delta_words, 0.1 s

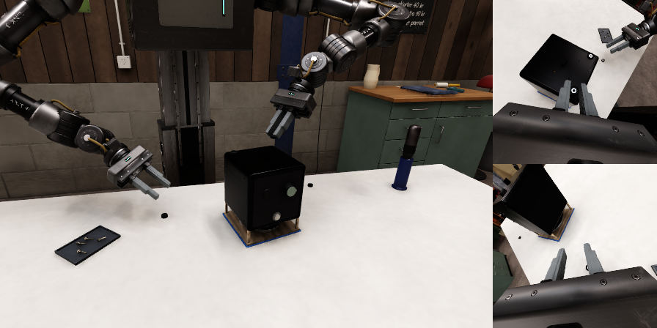R -215 354 644, 81 53 -26, -47 32 -82, 34. L 77 215 709, -52 71 -48, -67 0 74, 17. Base. Camera 447, 1 40 92, 100 -2 0

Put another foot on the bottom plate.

R down 20 away 8 tipnear 9 ccw 10 tipleft 13 L right 0 close 17 B500500500
